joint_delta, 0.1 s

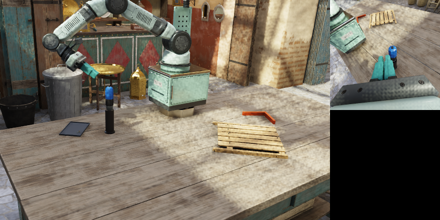R joints 99 55 -2 74 25 102 22, 12 -475 260, 51 64 -57, 78 -63 0, 6. Camera 1391 -1048 645, -77 54 -35, 56 83 4

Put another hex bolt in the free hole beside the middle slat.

R436441510603446429457494
